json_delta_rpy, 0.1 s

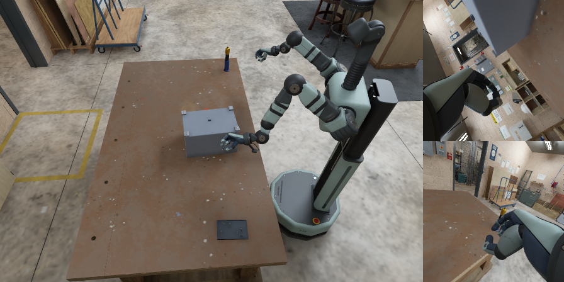R 523 -480 279, 52 27 -81, 68 -71 20, 5, tips 14 26 91, 15 52 92, 5 36 62, -8 34 55. L 595 319 248, 60 73 -31, -78 62 -6, 0, tips 15 -33 90, 16 -44 92, 6 -37 59, -9 -34 52. Base. Camera 452 1153 1251, 15 -65 -75, -97 -23 0

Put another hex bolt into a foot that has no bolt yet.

{"right": {"position": {"x": 0.0, "y": 1.4, "z": 0.6}, "grip": 0.06}, "left": {"position": {"x": 0.0, "y": 1.1, "z": -0.4}}, "base": {"forward": -0.1, "left": -2.4, "turn_left": -0.1}}
